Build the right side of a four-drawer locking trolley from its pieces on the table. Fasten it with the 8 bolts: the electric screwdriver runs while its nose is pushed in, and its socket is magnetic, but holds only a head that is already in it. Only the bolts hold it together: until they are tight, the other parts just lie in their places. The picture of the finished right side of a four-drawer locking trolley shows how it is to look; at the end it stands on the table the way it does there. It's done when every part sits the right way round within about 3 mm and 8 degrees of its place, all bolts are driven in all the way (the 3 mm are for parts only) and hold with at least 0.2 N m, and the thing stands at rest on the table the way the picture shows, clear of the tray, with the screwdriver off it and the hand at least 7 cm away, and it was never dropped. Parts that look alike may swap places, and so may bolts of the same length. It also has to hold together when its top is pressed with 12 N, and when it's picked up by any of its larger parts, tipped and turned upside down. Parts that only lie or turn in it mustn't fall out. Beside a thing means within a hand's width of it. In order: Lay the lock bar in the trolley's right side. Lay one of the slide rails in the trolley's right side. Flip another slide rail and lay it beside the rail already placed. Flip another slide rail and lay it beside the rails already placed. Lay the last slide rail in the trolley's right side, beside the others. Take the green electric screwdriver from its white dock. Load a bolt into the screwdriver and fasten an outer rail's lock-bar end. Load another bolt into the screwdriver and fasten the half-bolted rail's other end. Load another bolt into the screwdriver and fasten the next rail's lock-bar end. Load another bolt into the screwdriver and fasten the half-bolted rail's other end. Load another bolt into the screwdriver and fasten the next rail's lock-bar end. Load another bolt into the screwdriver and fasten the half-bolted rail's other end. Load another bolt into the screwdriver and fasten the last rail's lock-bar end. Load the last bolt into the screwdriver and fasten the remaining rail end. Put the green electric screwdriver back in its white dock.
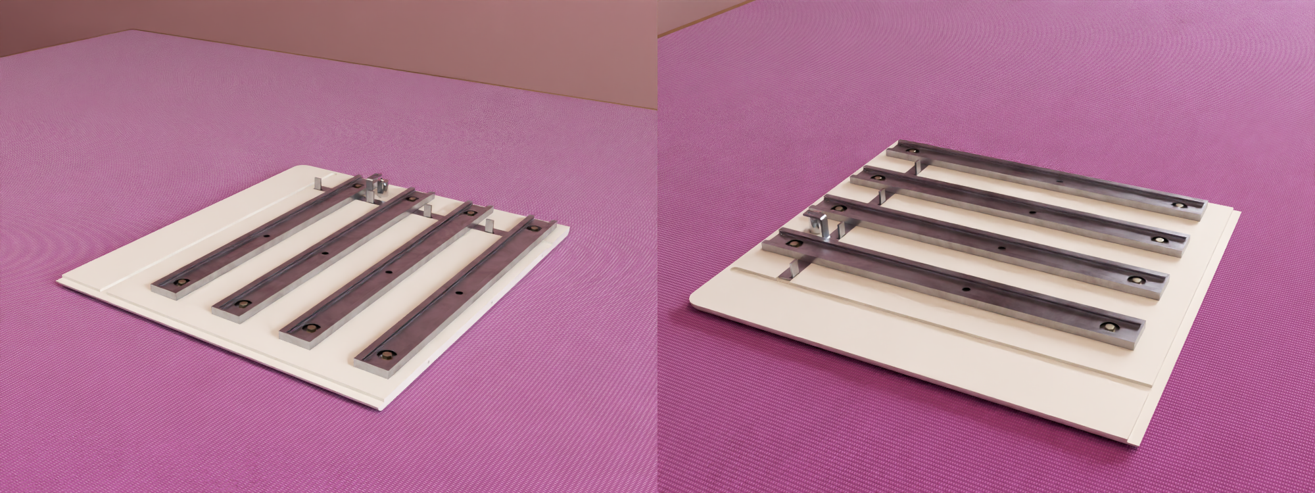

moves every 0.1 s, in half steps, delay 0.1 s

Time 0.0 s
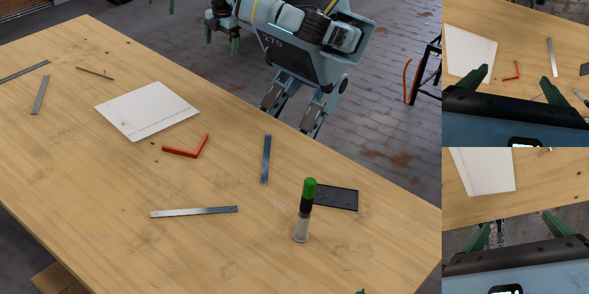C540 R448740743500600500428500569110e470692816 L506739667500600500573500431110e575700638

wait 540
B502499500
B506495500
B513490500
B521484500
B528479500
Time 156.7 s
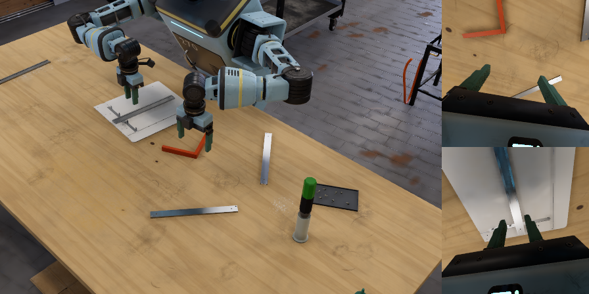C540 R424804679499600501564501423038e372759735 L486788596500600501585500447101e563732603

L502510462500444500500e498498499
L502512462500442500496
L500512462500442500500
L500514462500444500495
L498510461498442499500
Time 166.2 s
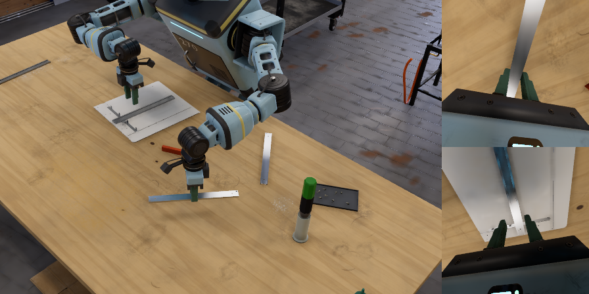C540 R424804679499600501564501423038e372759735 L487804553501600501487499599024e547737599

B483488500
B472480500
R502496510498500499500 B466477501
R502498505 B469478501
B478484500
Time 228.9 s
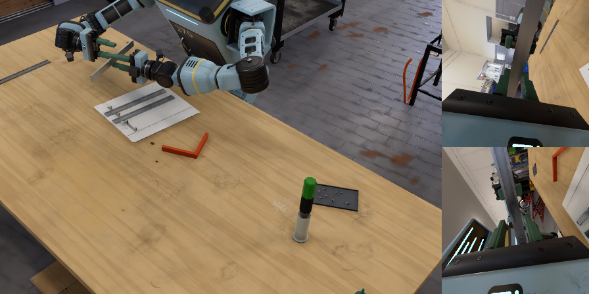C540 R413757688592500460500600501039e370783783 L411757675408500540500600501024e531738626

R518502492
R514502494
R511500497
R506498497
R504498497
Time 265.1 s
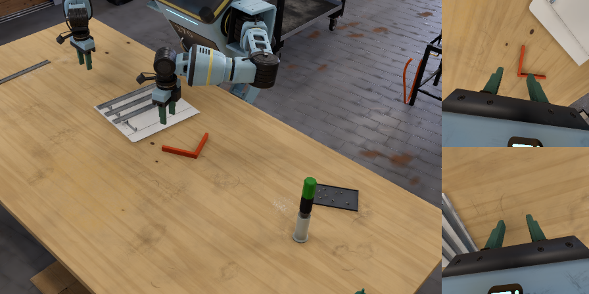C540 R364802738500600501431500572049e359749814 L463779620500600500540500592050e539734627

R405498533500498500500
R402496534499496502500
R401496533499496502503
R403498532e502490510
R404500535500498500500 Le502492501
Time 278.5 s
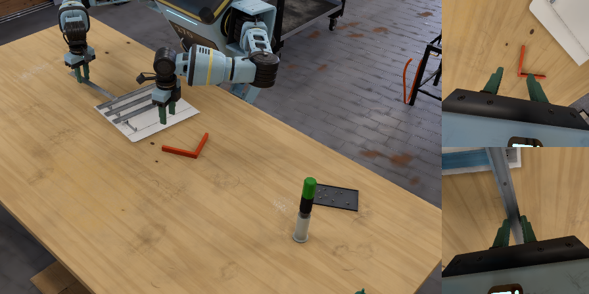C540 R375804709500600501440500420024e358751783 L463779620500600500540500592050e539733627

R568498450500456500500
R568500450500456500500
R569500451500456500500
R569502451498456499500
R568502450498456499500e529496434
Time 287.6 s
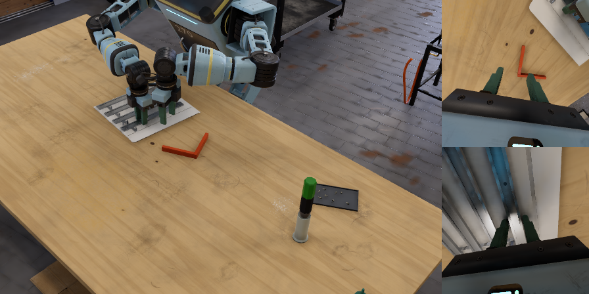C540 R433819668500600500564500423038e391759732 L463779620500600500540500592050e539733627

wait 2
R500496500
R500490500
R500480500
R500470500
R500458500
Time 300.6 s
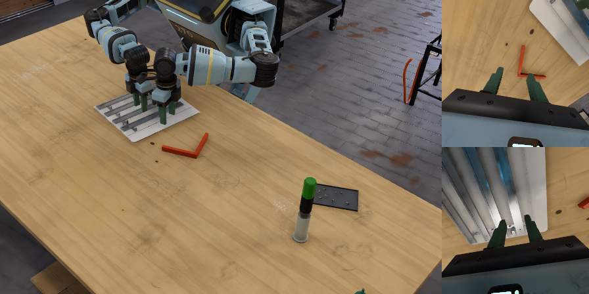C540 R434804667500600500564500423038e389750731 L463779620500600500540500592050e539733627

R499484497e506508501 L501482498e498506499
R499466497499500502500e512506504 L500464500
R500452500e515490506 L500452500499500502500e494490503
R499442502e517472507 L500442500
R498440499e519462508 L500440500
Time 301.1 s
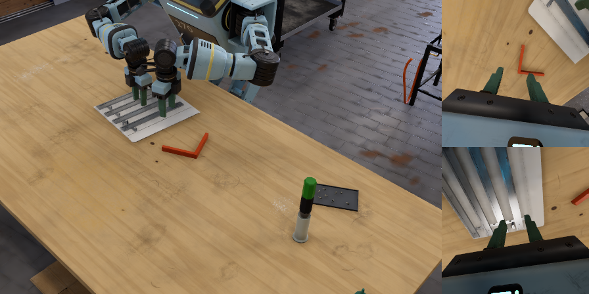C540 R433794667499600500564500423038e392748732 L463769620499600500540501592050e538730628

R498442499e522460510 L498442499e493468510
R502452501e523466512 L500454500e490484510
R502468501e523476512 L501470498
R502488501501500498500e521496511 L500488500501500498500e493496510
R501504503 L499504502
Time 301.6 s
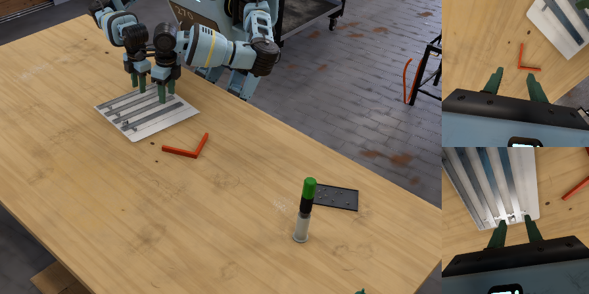C540 R433782667500600500564500423038e397741734 L463758620500600500540500591050e537723630

L500508500
hold
hold
hold
hold
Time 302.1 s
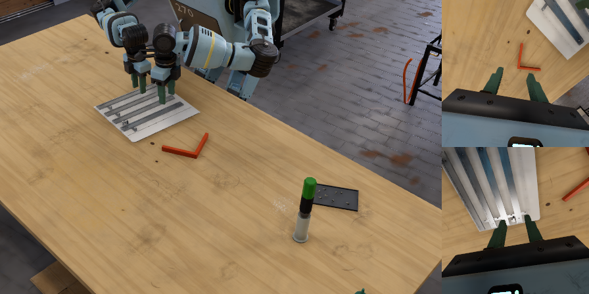C540 R434783667500600500564500423038e397742734 L463759620500600500540500591050e536725630

L500500500
hold
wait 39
R500492500 L500496500
R500480500e496482498 L500492500
R500460500e489456494 L500486500e500484500
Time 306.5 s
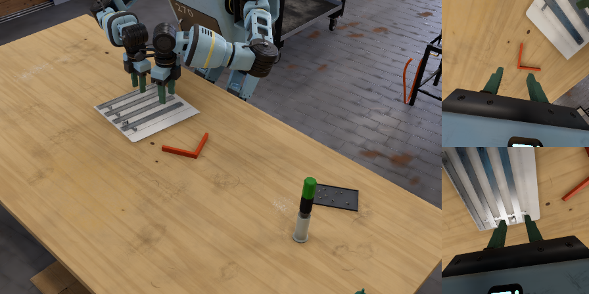C540 R433781667500600500564500423038e397740734 L463758620500600500540500591050e536725630

R499440502e485436494 L500480500
R497422501e488424493 L500476500e501472498
R497410501e491418495 L500472500e503466499
R498408499e495414497 L503474499
R500418500e501426498 L500480500e500478500
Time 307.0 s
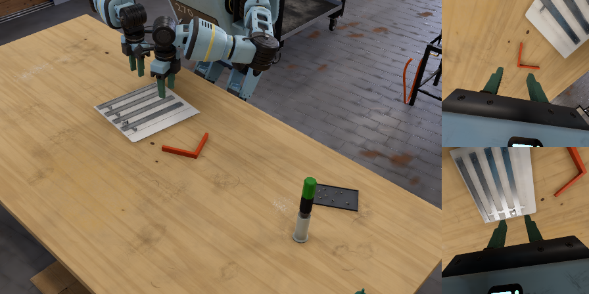C540 R433761668500600500564500423038e394720733 L463752619500600500540500591050e536718630

R501436498 L500486500
R501454498e505462498 L498488499e502480501
R500474500e502468501 L500496500
R500486500
R500494500 L500498500
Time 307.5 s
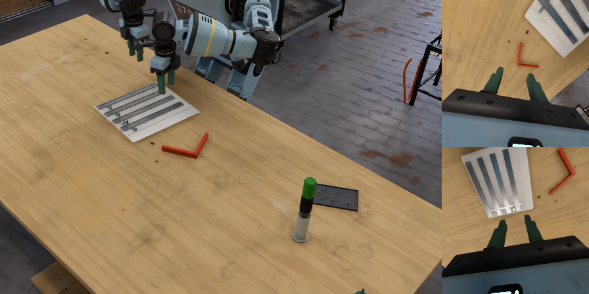C540 R433750667500600500564500423038e395710733 L463749620500600500540500591050e537714630

hold
hold
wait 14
B500502500
B500505500
B500507500
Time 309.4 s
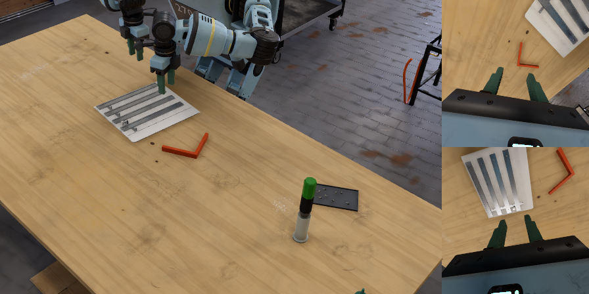C540 R433749667500600500564500423038e395710732 L463749619500600500540500591050e537714629

B500508500
B500510500
R500500500 L500500500 B500512500
B500514500
B500516500
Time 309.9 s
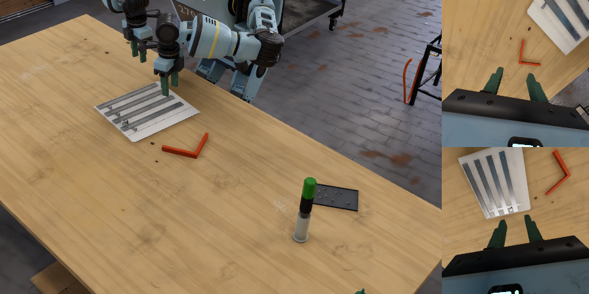C540 R437749663500600500564500423038e400710728 L467749616500600500540500591050e541714625

B500518500
B500520500
B500521500
B500523500
B500525500
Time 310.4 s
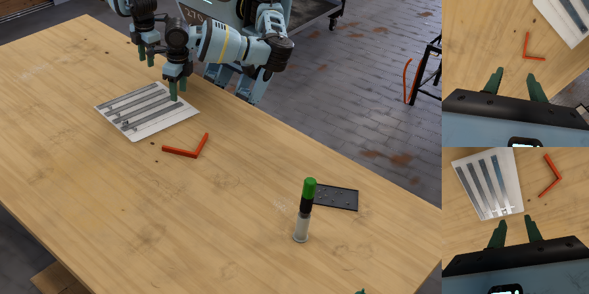C540 R445749656500600500564500423038e408710721 L475749608500600500540500591050e549714618

B500526500
B500527500
B499529500
B499531500
B500532501
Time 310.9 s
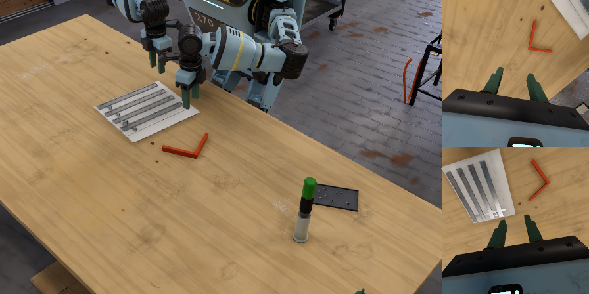C540 R456749646500600500564500423038e419710710 L485749598500600500540500591050e561714607

B500533501
B500534500
B500536500
B500537500
B500537500
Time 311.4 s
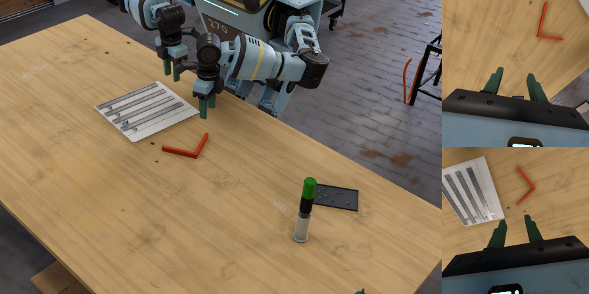C540 R469749633500600500564500423038e432710697 L499749586500600500540500592050e574714595

B500538500
B500539500
B500539500
B500540500
B500540500
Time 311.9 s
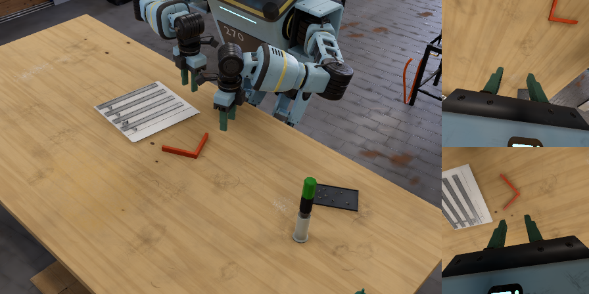C540 R485749619500600500564500423038e448710683 L514749571500600500540500592050e590714580

B499541500
B499541500
B500541500
B500541500
B500542501
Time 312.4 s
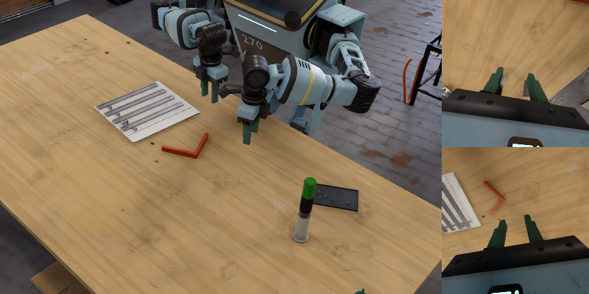C540 R501749604500600500564500423038e464710668 L531749556500600500540500592050e606714565

B500541501
B500541500
B500540500
B500540500
B500539500
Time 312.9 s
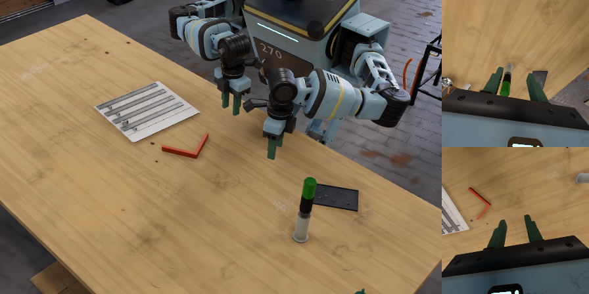C540 R517749589500600500564500423038e480710652 L547749541500600500540500592050e622714550

B500539500
B500538500
B499537500
B499537500
B500536500
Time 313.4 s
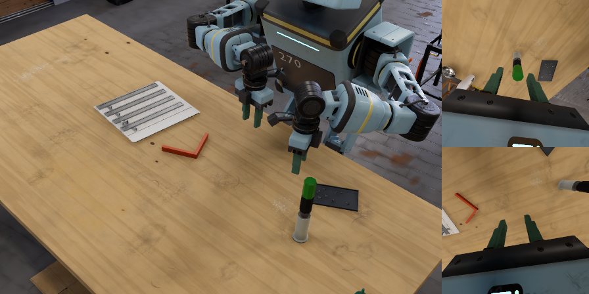C540 R532749575500600500564500423038e495710639 L562749527500600500540500592050e637714536

B500534500
B500533500
B500532500
B500530500
B500529500
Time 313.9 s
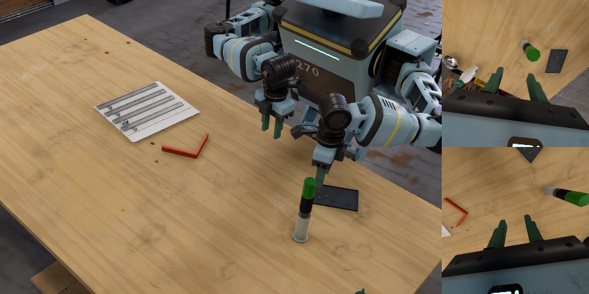C540 R545749562500600500564500423038e508710626 L575749515500600500540500592050e650714524

B500528500
B500526501
B500524501
B500522500
B500521500
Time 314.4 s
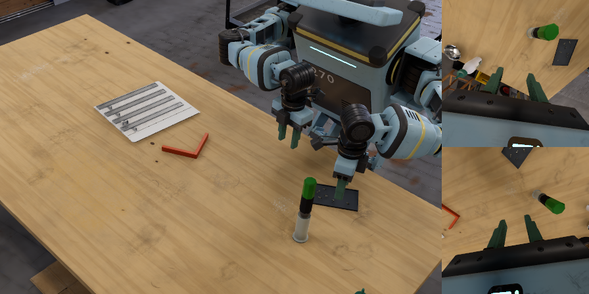C540 R556749552500600500564500424038e518710617 L586749505500600500540500592050e660714515

B500520500
B500518500
B500516500
B500514500
B500512500
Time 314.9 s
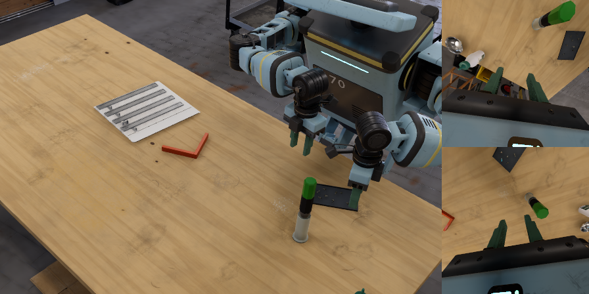C540 R563749546500600500564500424038e525710610 L593749498500600500540500592050e667714508

B500510500
B500508500
B500506500
B500504500
hold
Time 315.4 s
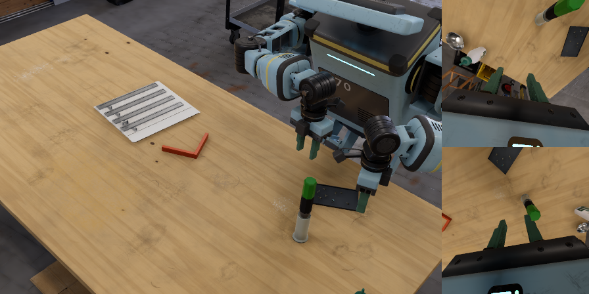C540 R566749543500600500564500424038e528710608 L596749495500600500540500592050e670714506

hold
hold
hold
hold
hold
hold
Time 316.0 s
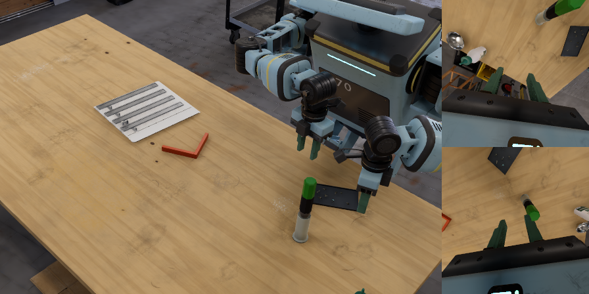C540 R566749543500600500564500424038e528710608 L596749495500600500540500592050e670714506

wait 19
R501500498500504500500
R501502498500510500506
R501502494500518500500
R502504492500528500500
R504504488500540500500
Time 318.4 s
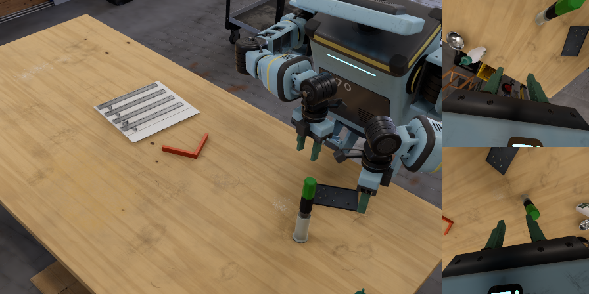C540 R567750542500600500556500417044e529710607 L596749495500600500540500592050e670714506

R504506484500548500503
R505506482500554500500
R504504484500556500503
R503504481500556500500e515494492
R503504481500554500504
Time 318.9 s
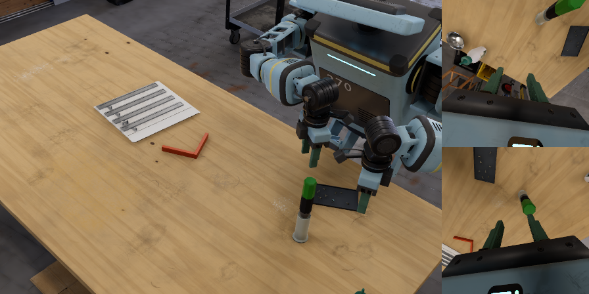C540 R568751537500600501512501401050e533710604 L596749495500600500540500592050e670714506

R503504481500554500500
R505506482500554500503
R503506481500556500500
R502506483500556500500
R503506486500550500500
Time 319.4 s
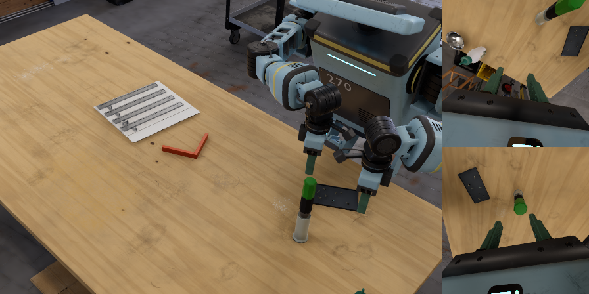C540 R568753532500600501461501408057e538711602 L596749495500600500540500592050e670714506

R503506490500544500500
R502510492499530502500e505498498
R501516494497516501505
R502516496
R501514498500500500497
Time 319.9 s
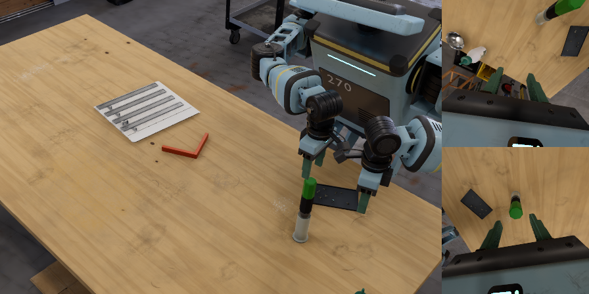C540 R569756530500600500436500423062e539712601 L596749495500600500540500592050e670714506

hold
hold
hold
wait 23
R500502500
R501510498501502498500
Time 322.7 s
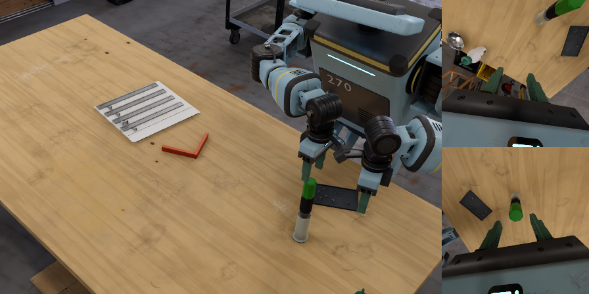C540 R569757530500600500437500423059e539712601 L596749495500600500540500592050e670714506

R499520497501502498503
R499534497500502500500
R500548500500502500492
R499556502
R499556502500500500489
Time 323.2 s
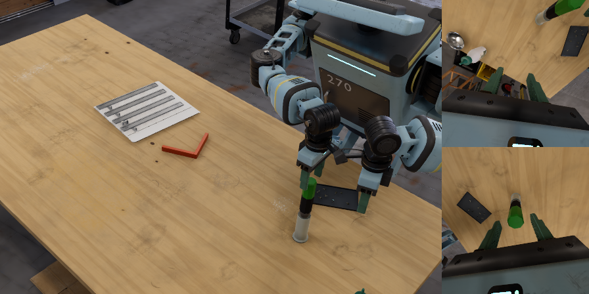C540 R569767530500600501435501424054e539718600 L596749495500600500540500592050e670714506

R500556500
R500554500
R500544500e502516501
R499530497
R501518498
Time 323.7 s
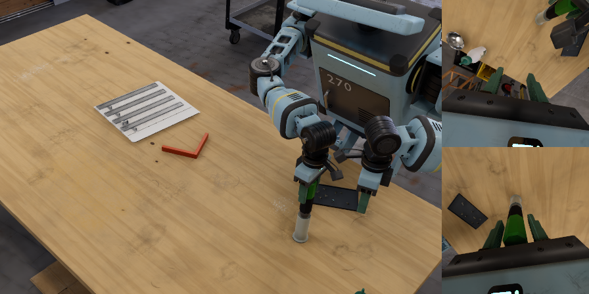C540 R569779530500600501435501424050e539724601 L596749495500600500540500592050e670714506

R502512501500500500503
R500502500
R498500499500500500497
R500500500500500500460
R500500500500500500460
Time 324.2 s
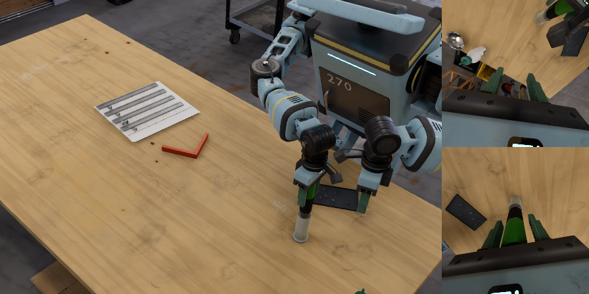C540 R569781530500600501435501424053e539725601 L596749495500600500540500592050e670714506

R500500500500500500460
hold
R500500500500500500460
R502500501500500500468
hold
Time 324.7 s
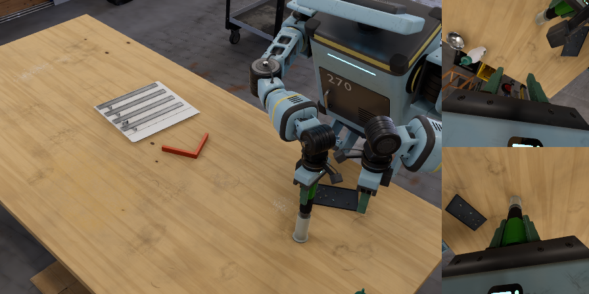C540 R569781529500600500435500424033e539725601 L596749495500600500540500592050e670714506

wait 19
R500496500
R500490500
R500482500
R500470500
R500458500
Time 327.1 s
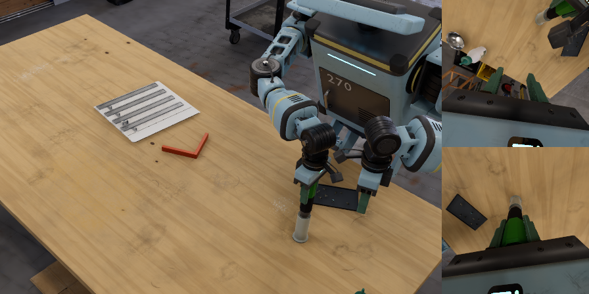C540 R569779529500600501435501424033e539724601 L596749495500600500540500592050e670714506

R497444501
R497432501
R499422502
R501422503
R501428503e504456500
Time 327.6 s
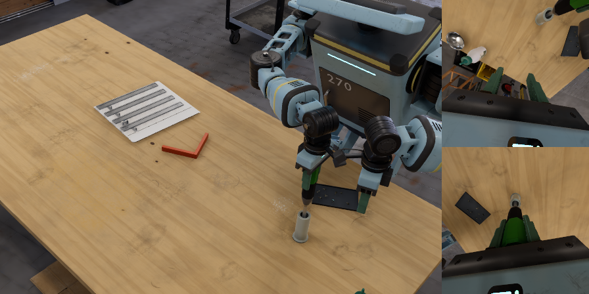C540 R569762530500600500435500424033e539715601 L596749495500600500540500592050e670714506

R500440500
R500456500
R500472500
R500484500
R500490500
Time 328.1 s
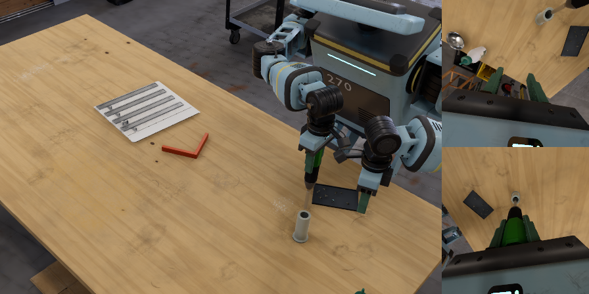C540 R569750530500600500435501424033e540709600 L596749495500600500540500592050e670714506

hold
hold
hold
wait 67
B499498500
B498494500
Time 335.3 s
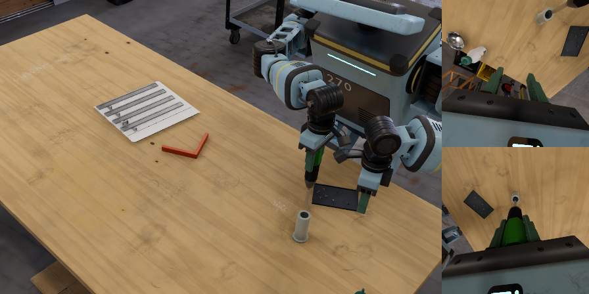C540 R569750530500600501435501424033e540708601 L596749495500600500540500592050e670714506

B497490500
B496486500
B495483500
B494479500
B493476500
